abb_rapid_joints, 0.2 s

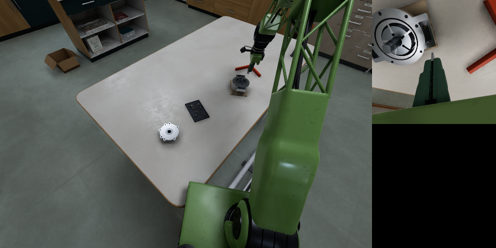R joints 3 45 93 0 42 -92, 925 -47 93, 1 0 -100, 100 -2 1, 2. Torso joints 574. Base. Head 10 55. Camera 11 207 724, 57 10 -82, 17 -98 0
MoveAbsJ [3.0,45.3,92.8,-0.3,41.9,-91.8], vmax, fine, tool0;
g_MoveTo 1.8;
Set_torso [574.1];
Set_base [0.0,0.0,0.0];
Set_head [10.0,54.9];

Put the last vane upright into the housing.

MoveAbsJ [3.0,44.6,94.0,-0.2,41.4,-101.3], vmax, fine, tool0;
g_MoveTo 0.0;
